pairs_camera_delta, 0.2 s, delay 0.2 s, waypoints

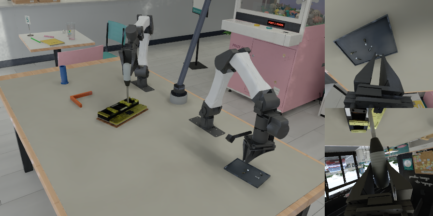R -176 -175 1468, -16 83 -53, 99 10 -14, 37. L 325 202 1137, -2 90 43, -16 -43 89, 16. Camera 723, 3 -89 -45

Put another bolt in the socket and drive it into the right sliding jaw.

R: position x=+0 y=+2 z=+1 rotation rx=+0.0 ry=+0.4 rz=+0.2 grip=-10 | L: position x=+0 y=+1 z=+2 rotation rx=-0.2 ry=+16.4 rz=+8.0 grip=-3
